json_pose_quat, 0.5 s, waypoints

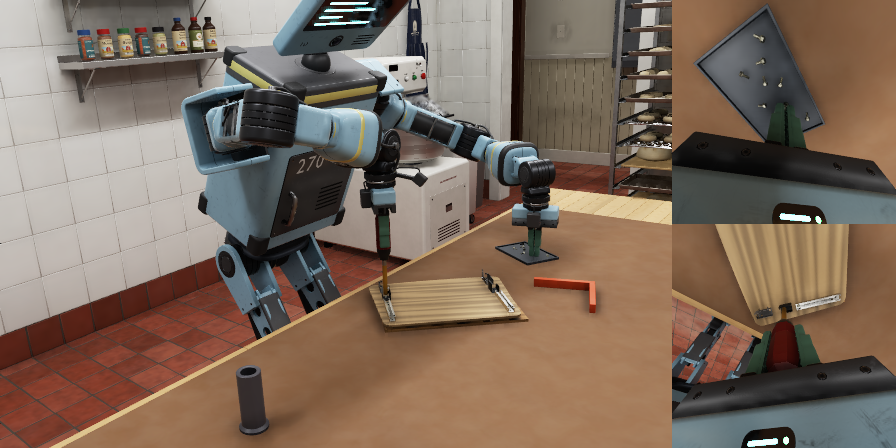R 364 -105 915, 0 1 -100, 69 -72 0, 30. L 509 353 775, 0 0 -100, 96 29 0, 2. Base. Camera 1174 -1157 1352, -64 71 -29, 75 65 -6
{"right": {"position": [0.364, -0.105, 0.915], "rotation": [0.003, -0.928, -0.374, -0.002], "gripper": 0.030}, "left": {"position": [0.509, 0.353, 0.775], "rotation": [0.001, 0.595, 0.804, 0.000], "gripper": 0.002}, "base": [0.000, 0.000, 0.000]}

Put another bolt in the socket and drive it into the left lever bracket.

{"right": {"position": [0.364, -0.102, 0.914], "gripper": 0.000}, "left": {"position": [0.509, 0.354, 0.772], "rotation": [0.001, 0.595, 0.804, 0.001], "gripper": 0.000}}
